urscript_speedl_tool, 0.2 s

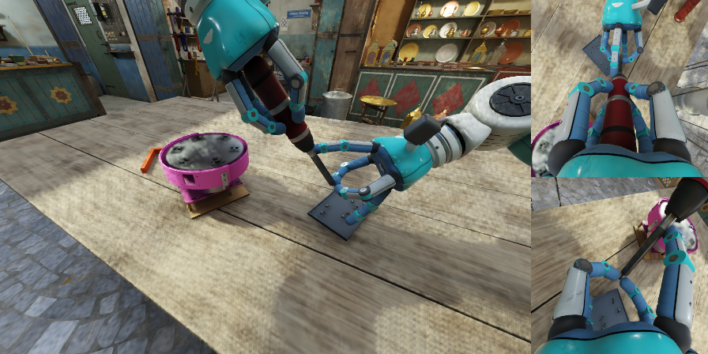R 112 189 223, -84 54 0, 11 18 98, 6, tips 0 -10 111, 75 0 122, 0 10 111, -75 0 122. L 26 75 230, 57 82 -2, 59 -42 -69, 23, tips 0 19 122, 20 0 123, 0 -17 122, -17 0 123. Base. Head 7 37. Camera 314, 0 60 80, 100 0 0

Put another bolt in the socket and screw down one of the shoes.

speedl(in_tool([-0.012, 0.000, -0.038, 0.00, 0.00, 0.00]), a=5) # right
rq_move(242) # right
set_thumb([0.000, 0.000, 0.000]) # right
set_index([0.000, 0.000, 0.000]) # right
set_middle([0.000, 0.000, 0.000]) # right
set_ring([0.000, 0.000, 0.000]) # right
speedl(in_tool([-0.004, -0.009, -0.006, 0.00, 0.00, 0.00]), a=5) # left
rq_move(239) # left
set_thumb([0.000, 0.000, 0.005]) # left
set_index([0.000, 0.000, 0.000]) # left
set_middle([0.000, 0.000, 0.000]) # left
set_ring([0.000, 0.000, 0.000]) # left
set_base([0.000, 0.000, 0.00])
set_head([0.00, 0.00])
